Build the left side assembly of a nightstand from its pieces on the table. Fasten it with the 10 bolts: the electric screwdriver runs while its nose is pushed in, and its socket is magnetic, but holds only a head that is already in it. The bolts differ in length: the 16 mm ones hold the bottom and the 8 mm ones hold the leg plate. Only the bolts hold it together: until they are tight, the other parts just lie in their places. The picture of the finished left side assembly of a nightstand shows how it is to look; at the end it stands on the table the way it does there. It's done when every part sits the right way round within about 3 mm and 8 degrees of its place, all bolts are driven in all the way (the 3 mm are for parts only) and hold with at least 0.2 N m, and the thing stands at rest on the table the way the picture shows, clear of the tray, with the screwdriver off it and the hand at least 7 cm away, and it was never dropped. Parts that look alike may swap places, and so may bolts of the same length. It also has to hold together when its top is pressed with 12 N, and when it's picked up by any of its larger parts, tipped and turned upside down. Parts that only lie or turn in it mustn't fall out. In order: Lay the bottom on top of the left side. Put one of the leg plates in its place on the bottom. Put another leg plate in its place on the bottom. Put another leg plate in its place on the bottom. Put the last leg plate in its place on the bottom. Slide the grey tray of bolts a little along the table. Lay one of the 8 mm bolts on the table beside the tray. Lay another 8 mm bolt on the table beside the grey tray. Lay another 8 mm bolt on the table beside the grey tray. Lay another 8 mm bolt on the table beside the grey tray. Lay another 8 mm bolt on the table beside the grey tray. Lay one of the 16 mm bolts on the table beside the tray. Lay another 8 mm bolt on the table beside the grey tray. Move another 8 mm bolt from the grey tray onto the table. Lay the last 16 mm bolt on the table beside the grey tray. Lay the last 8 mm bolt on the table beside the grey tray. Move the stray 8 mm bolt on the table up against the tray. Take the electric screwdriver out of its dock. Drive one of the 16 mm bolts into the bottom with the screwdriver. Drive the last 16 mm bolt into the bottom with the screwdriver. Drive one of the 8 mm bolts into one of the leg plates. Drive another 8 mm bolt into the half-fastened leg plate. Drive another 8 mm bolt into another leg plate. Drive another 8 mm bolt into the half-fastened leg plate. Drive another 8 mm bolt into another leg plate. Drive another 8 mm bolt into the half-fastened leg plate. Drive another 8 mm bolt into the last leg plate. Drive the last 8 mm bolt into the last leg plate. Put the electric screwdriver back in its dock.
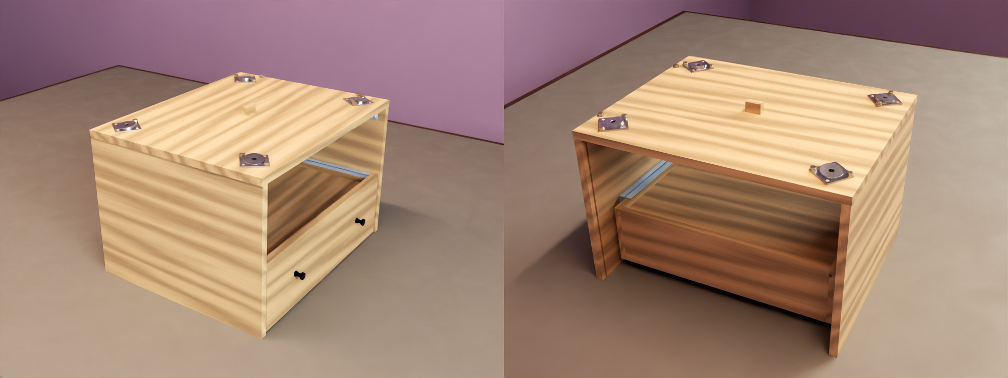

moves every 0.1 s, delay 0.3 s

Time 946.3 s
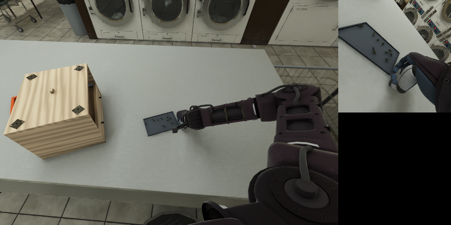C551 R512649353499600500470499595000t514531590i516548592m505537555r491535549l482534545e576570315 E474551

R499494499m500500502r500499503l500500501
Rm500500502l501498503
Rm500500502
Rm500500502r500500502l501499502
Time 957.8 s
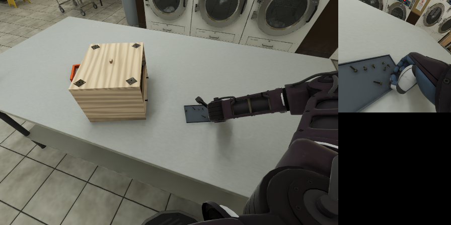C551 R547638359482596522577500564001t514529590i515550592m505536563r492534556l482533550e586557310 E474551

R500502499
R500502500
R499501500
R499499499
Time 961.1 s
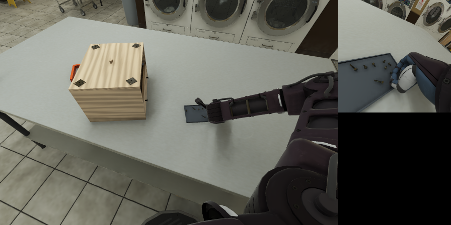C551 R547640359482596522577500563000t514533589i516544591m505537556r492535550l482534545e585558311 E474551

R500493499
R501492497
R503493495
R504493493
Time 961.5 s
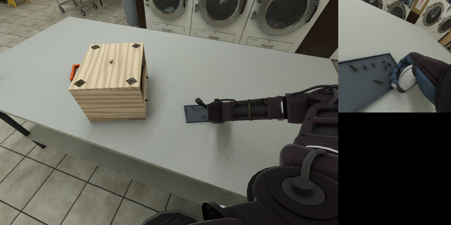C551 R547639359482596522577499563000t514533589i516544591m505537556r492535550l482534545e588564307 E474551

R504494493
R502497495
R500499498
hold
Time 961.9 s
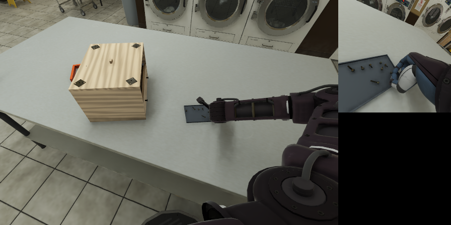C551 R548636358483596522577499563000t514533589i516544591m505537556r492535550l482534545e590562305 E474551

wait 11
Rt500503499
hold
hold
Rt501503499
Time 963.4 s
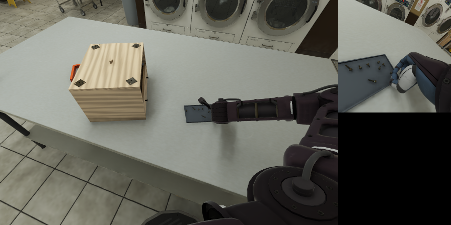C551 R549636356483596522577499563000t514533589i516544591m505537556r492535550l482534545e591561304 E474551

hold
hold
hold
hold
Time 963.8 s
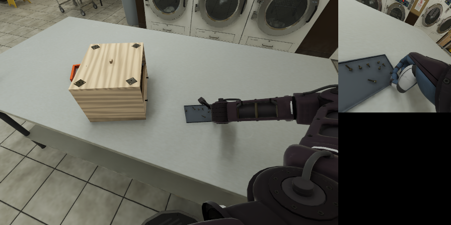C551 R549636356483596522577499563000t514533590i516544591m505537556r492535550l482534545e591561304 E474551

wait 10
Rt500503499
hold
hold
hold
hold
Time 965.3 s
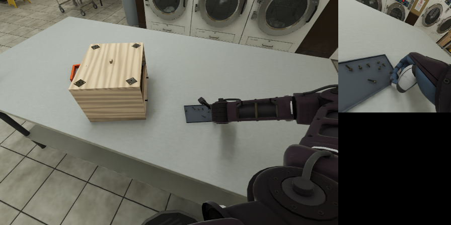C551 R549636356483596522577499563000t515533590i516544591m505537556r492535550l482534545e591561304 E474551

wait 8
R500499499500492500500
R501499499500481500500
R503499498500473500500
R503499497500470500500
R502499498500470500500
